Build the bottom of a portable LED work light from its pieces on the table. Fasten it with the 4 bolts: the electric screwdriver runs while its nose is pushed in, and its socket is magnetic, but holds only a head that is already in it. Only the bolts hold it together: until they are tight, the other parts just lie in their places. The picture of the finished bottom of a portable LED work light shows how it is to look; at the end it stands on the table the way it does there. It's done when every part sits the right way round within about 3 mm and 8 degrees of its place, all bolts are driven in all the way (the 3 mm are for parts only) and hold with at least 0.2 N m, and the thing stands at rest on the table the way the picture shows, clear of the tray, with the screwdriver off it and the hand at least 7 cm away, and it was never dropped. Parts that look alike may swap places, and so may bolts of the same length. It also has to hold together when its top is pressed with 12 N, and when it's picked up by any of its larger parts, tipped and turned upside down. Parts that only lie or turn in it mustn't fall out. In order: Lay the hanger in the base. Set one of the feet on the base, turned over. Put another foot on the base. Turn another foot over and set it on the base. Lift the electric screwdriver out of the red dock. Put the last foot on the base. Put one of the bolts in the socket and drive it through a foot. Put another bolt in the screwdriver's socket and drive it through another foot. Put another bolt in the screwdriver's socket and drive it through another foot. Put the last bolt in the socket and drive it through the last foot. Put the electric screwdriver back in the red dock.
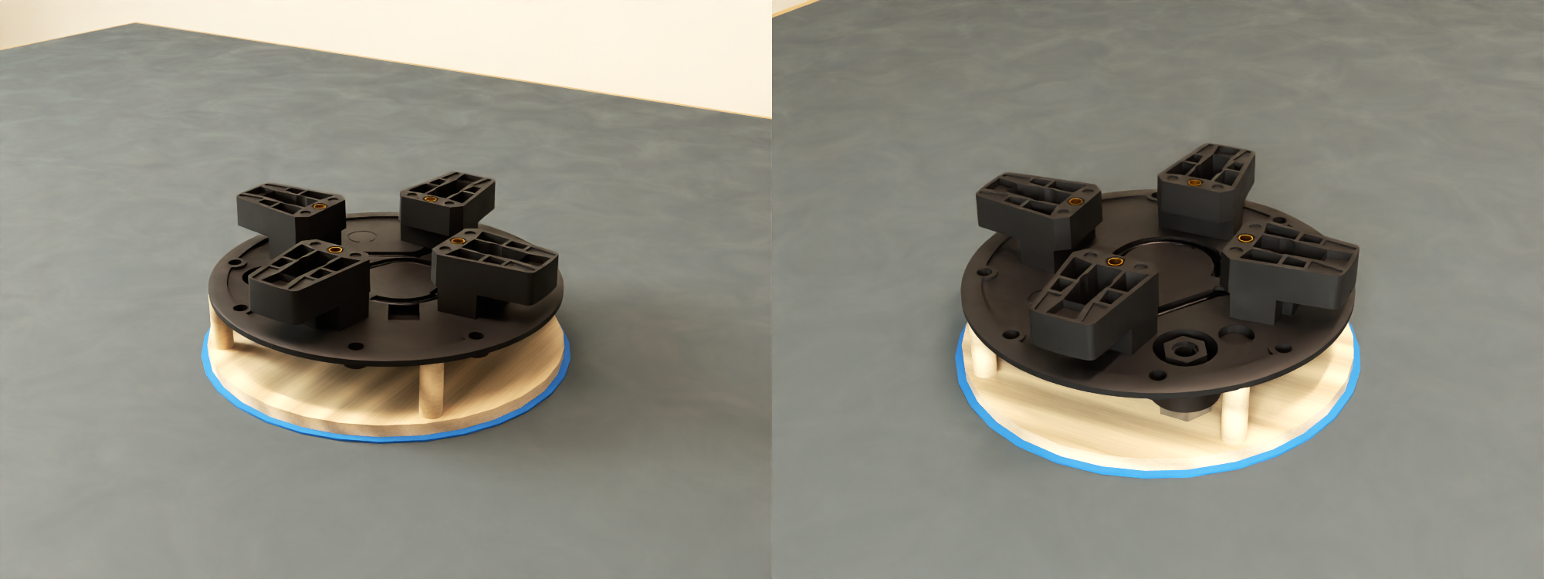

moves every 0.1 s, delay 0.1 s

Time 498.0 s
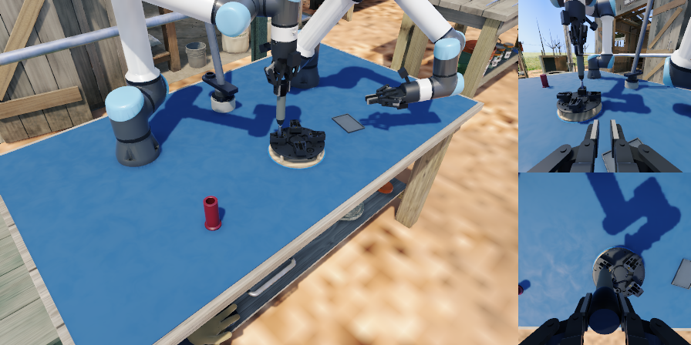C540 R519635511500600498575501566035 L599661542402519497497500600015

R499493500
R499484500
R499475499
R497468495
R494468488
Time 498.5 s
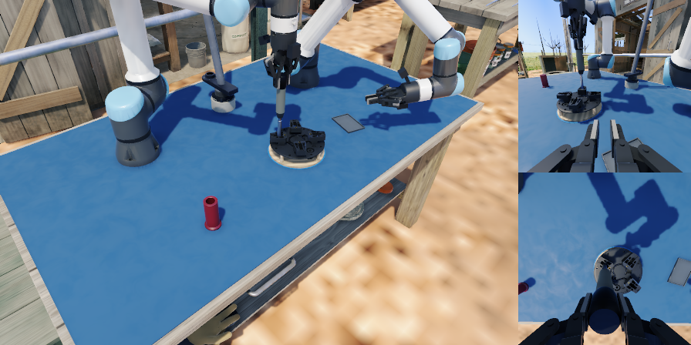C540 R518625510501600498575501566035 L599661542402519497497500600015

R488473478
R481479467500499500500
R476482458
R473484453
R471487450
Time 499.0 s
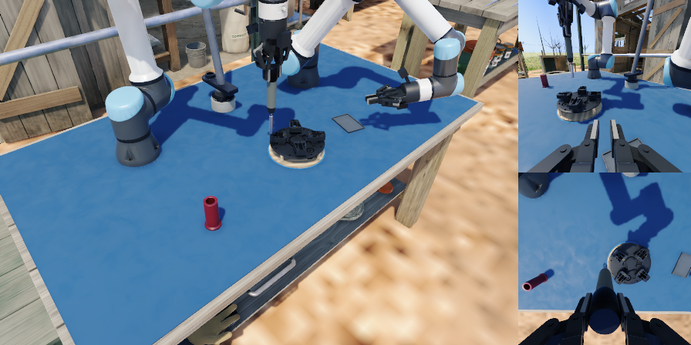C540 R507614492501600499574500567035 L599661542402519497497500600015

R472490451
R471492450
R470492450499501501500
R470493450
R471495449499501501500
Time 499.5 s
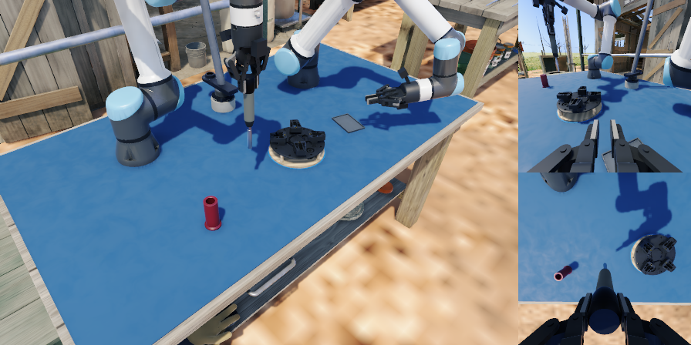C540 R491610465501600498575500566035 L599661542402519497497500600015

R472497449
R470499448499501501500
R470501448
R473503451
R477508458
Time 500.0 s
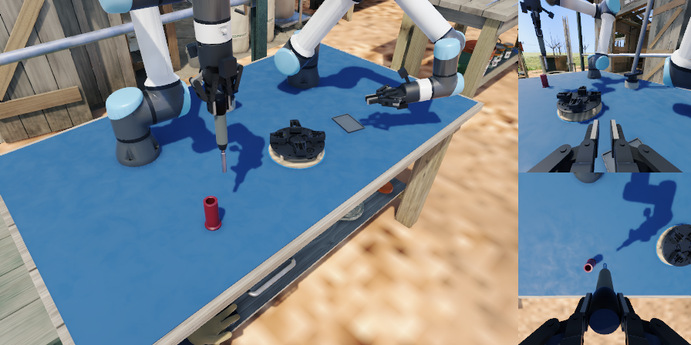C540 R475610437500600498576501566035 L599661542402519497497500600015

R482517466
R488525478499499500500
R493533489
R497536496
R500537499
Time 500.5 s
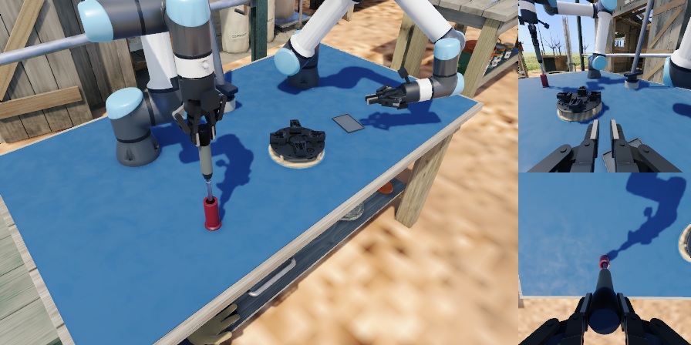C540 R468625427500600497575502566035 L599661542402519497497500600015

R501535500
R501533501
R501526501
R501518501
R500512500
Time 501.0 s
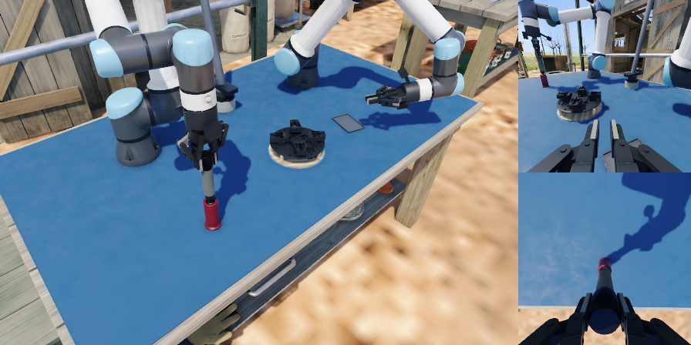C540 R469641427500600497575502566035 L599661542402519497497500600015

R500508500
R500504500
hold
hold
hold
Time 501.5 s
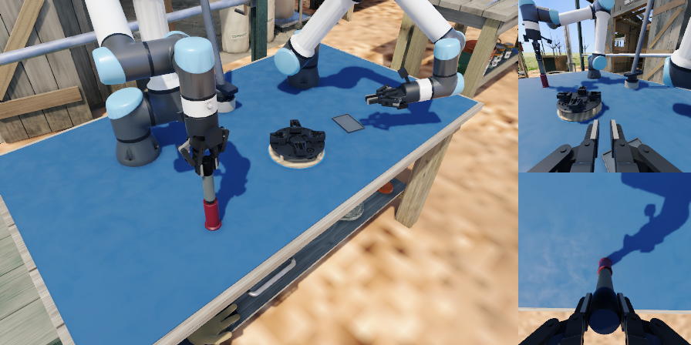C540 R469643426500600496575502566035 L599661542402519497497500600015

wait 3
R500500500501500500522
R500501500
hold
R500500500
hold
hold
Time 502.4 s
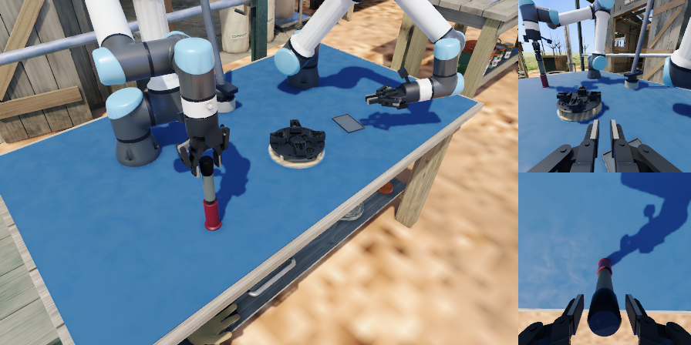C540 R469644426500600497575502566057 L599661542402519497497500600015

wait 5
R500499500
R500498500
R500491500
R500483500
R500473500
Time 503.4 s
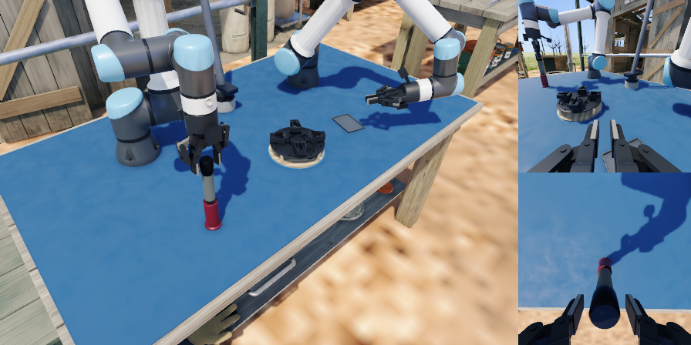C540 R468640426500600497575502566057 L599661542402519497497500600015

R501465500
R501466501
R500473500
R499483499
R500492499
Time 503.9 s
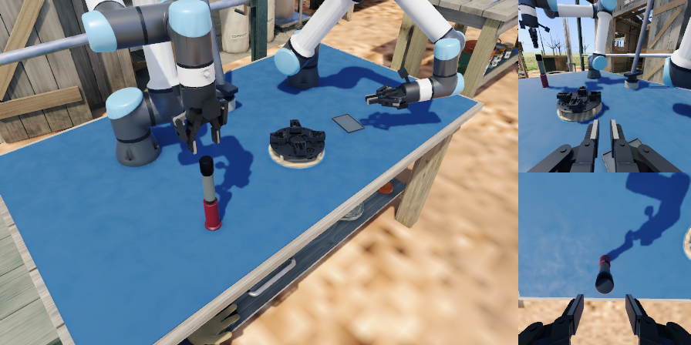C540 R469624426500600497575502566057 L599661542402519497497500600015

R500498500
hold
hold
hold
hold
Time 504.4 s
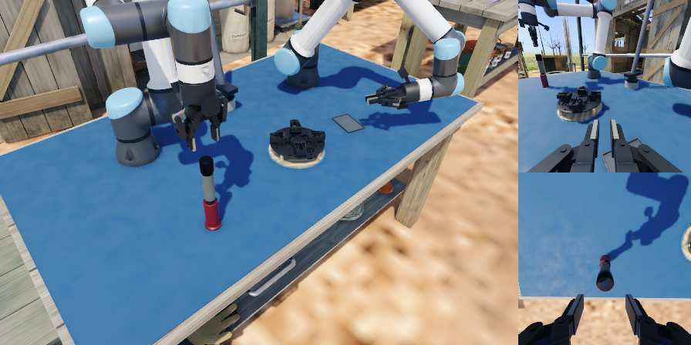C540 R469624426500600497575502566057 L599661542402519497497500600015

hold
hold
hold
hold
hold
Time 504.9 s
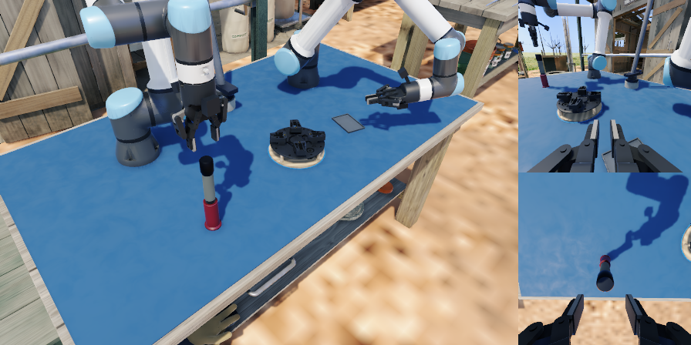C540 R469624426500600497575502566057 L599661542402519497497500600015

done
